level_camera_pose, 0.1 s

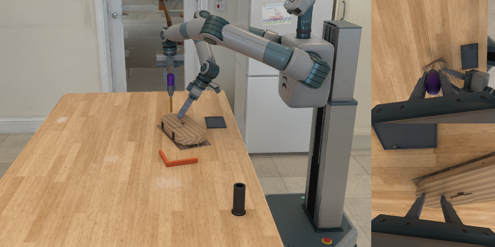R -29 727 2001, -52 85 7, -13 0 -99, 50. L -78 615 2056, 0 100 -1, 100 0 4, 34. Base. Camera 1562, 0 36 93, 100 1 0
R493682750448585507487500401050 L481654764500600499600500504034 B500500500

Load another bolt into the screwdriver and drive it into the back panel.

L480654765500600499600500504024
